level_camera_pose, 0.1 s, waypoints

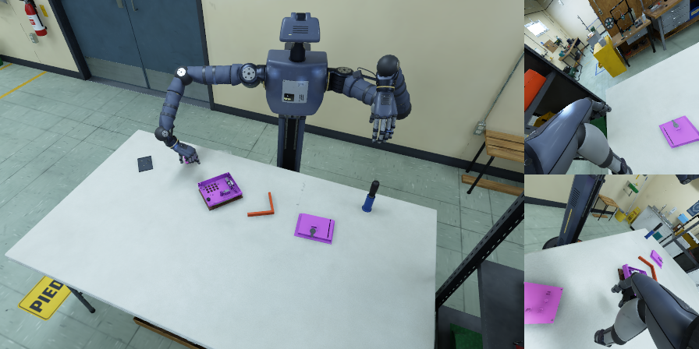R -385 1188 1265, 0 100 -1, 100 0 -4, 51, tips 15 1 125, 15 92 127, 7 43 73, -10 40 65, -21 39 59. L 403 725 938, 0 100 0, 10 0 100, 96, tips 15 12 123, 21 -106 124, 4 -106 125, -13 -107 122, -28 -104 102. Base. Camera 2042, 0 71 70, 100 0 0
R404797566500600499600500496051t500500500i500500500m500500500r500500500l500500500 L601681484500600500510500600096t500500500i500500500m500500500r500500500l500500500 B500500500

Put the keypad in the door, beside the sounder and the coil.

R400799579500600500598500519040t500508501i500495501m500500496r500500495l501500496 L601681484500600501511499599096 B500500499
